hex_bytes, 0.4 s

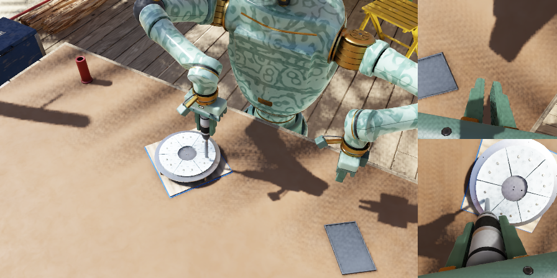R -9 790 745, 1 100 -1, -87 1 50, 33. L 377 854 619, 1 100 0, 37 0 93, 10. Base. Camera 976, 0 75 66, 100 0 0

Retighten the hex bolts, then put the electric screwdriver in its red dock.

7AF80687D800800800CB6800800800800800800E80800800800
